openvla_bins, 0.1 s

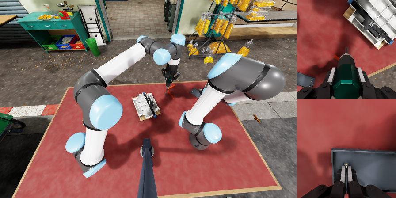R 555 -32 1015, 10 46 88, -71 -59 39, 1. L 156 -149 748, 0 58 81, -90 -36 26, 33. Camera 852, 0 -56 -83

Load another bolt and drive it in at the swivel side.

128 128 128 128 128 128 0 128 128 128 128 128 128 1
